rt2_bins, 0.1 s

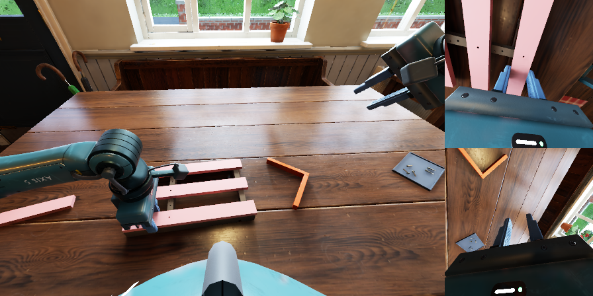R 450 -297 277, 63 12 -76, 56 61 56, 32. L 308 162 41, 0 0 -100, -99 -14 0, 34. Base. Head 0 42. Camera 113 0 437, 74 0 -67, 0 -100 0

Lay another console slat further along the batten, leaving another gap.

0 128 128 128 128 128 128 182 128 128 127 128 128 128 197 128 128 128 128 128
